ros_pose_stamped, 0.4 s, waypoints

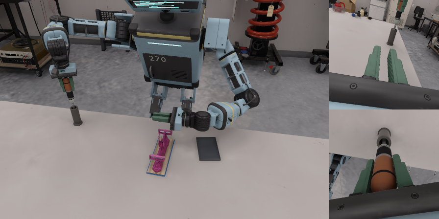R 432 -410 217, 0 1 -100, 46 -89 -1, 30. L 473 36 161, 8 -100 0, -100 -8 1, 14. Base. Camera 1321 291 861, -78 -20 -60, -24 97 0
right_pose: {position: {x: 0.4317, y: -0.4100, z: 0.2171}, orientation: {x: -0.972, y: -0.236, z: -0.003, w: 0.004}}
right_gripper: {position: 0.0301}
left_pose: {position: {x: 0.4733, y: 0.0355, z: 0.1611}, orientation: {x: 0.523, y: -0.477, z: 0.519, w: 0.480}}
left_gripper: {position: 0.0141}
base: {forward: 0.0000, left: 0.0000, turn_left: 0.000}

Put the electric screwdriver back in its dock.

right_pose: {position: {x: 0.4317, y: -0.4100, z: 0.1791}, orientation: {x: -0.972, y: -0.236, z: -0.004, w: 0.006}}
right_gripper: {position: 0.0000}
left_pose: {position: {x: 0.4732, y: 0.0360, z: 0.1620}, orientation: {x: 0.521, y: -0.476, z: 0.520, w: 0.481}}
